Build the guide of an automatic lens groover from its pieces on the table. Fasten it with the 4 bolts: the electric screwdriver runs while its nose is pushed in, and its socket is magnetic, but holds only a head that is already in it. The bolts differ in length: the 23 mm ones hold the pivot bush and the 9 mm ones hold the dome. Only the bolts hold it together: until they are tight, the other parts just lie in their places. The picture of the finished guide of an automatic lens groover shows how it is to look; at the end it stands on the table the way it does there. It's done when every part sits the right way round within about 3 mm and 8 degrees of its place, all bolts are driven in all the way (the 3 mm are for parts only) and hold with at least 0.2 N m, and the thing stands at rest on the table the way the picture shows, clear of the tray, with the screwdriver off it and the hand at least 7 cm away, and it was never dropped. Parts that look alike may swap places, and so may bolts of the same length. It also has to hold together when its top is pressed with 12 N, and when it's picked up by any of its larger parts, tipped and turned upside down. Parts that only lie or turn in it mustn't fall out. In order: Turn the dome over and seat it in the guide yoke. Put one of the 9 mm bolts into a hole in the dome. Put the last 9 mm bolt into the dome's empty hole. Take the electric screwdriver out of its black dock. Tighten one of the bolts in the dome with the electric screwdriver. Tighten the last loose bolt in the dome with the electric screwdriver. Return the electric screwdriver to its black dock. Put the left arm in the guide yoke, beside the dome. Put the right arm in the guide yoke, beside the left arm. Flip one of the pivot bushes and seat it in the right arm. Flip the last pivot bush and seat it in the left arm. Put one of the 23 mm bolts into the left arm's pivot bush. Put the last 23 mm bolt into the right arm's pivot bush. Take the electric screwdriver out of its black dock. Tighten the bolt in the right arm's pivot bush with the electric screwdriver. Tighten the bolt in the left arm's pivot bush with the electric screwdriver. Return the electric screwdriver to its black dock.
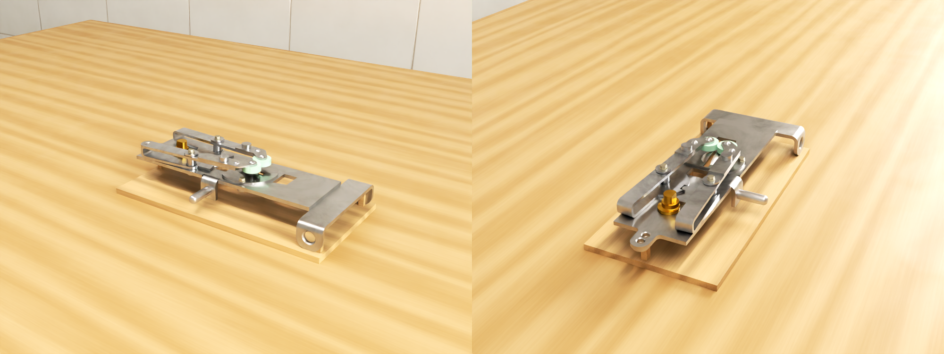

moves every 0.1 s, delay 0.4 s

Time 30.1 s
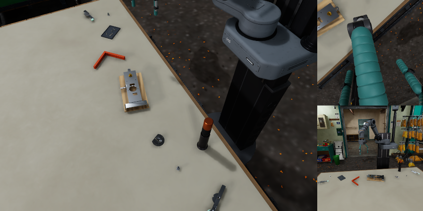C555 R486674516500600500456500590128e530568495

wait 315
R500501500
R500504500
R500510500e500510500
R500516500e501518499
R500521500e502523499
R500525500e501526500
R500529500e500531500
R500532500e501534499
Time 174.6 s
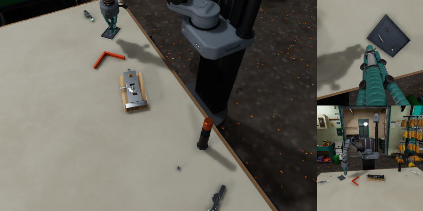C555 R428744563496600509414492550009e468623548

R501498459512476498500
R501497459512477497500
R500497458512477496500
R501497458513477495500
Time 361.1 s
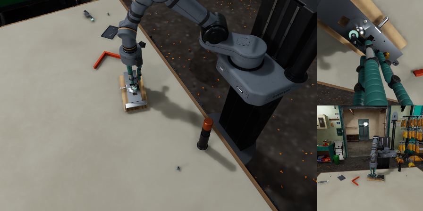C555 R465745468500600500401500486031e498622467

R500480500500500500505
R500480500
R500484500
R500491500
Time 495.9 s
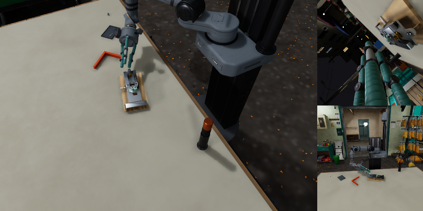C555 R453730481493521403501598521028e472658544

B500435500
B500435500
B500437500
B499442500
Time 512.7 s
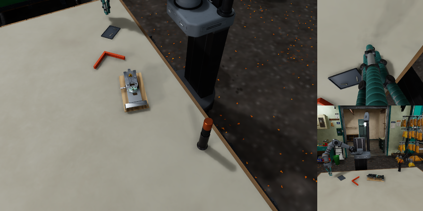C555 R411748618500600493507507600011e446631600

R499496446473500502500
R499498448473500502500
R499499449474501503500
R499500448474501502500
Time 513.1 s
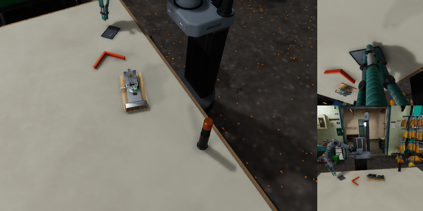C555 R411744597498592461506539592011e446632604

R499502449475500502500
R499508457479500502500
R499515466483501502500
R499519479489501501500
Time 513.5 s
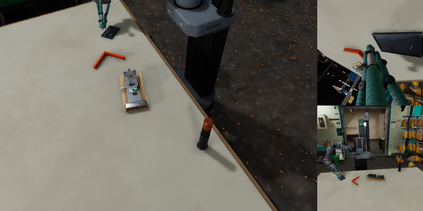C555 R411743574496571429505571570011e442642607

R500519490495501500500
R500514497
R500508499
R500503500500500500500
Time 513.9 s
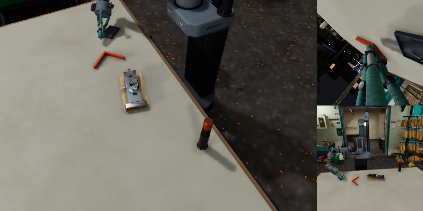C555 R410747554494543410503590543011e437660607

R500501500
hold
hold
hold
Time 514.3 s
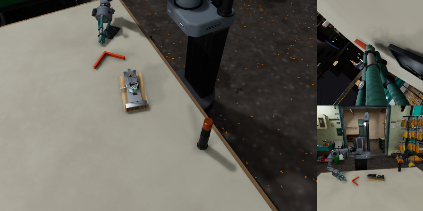C555 R410752552494541409503591541011e436668607

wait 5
R500501500
R500503500
R500505500
R500505500
R500503500
R500500500
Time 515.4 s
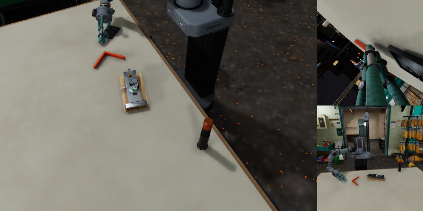C555 R410753552494540409503591540011e436669607

hold
hold
hold
hold
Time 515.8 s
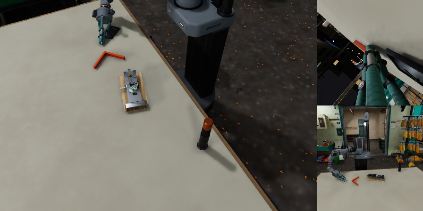C555 R410754552494540409503592540011e436671607

hold
R500500500500500500515
R500500500500500500506
hold
hold
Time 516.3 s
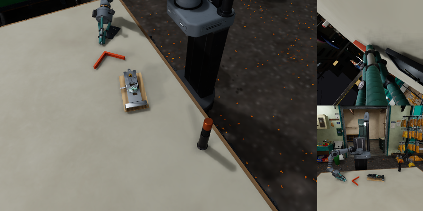C555 R410754552494540409503591540011e436670607

R500499500
R500497501
R500495501
R501492501501500500500
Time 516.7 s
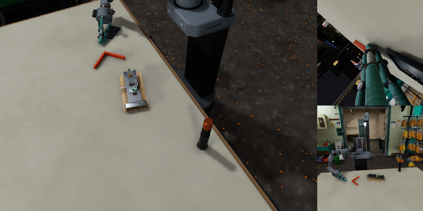C555 R410754552494540409503591540017e436670607

R500490501504500500504
R500492500509500499500
R500495498513500499503
R500497496516499499500
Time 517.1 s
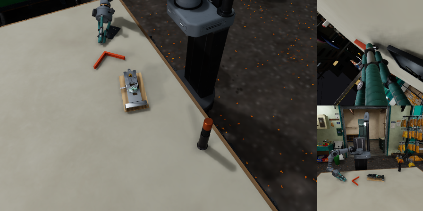C555 R410752553494541409503591541017e436669607

R499498495518499498500
R499498495519500498500
R500498496519500498504
R500498497518499498500
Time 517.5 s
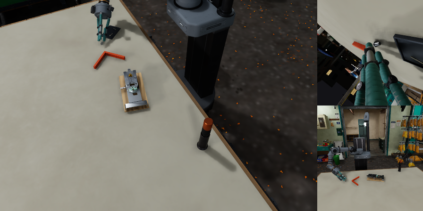C555 R410749552494554416504584554020e436657604

R499497496518499499505
R500498496519499499500
R501498496520500498500
R500498496519500498500
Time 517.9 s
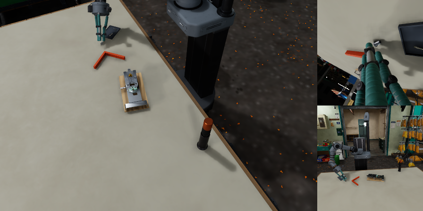C555 R410748551495573432506568573020e436641591

R499497496519500498504
R500497496519500498500
R500497496519499498500
R500498497518499498500
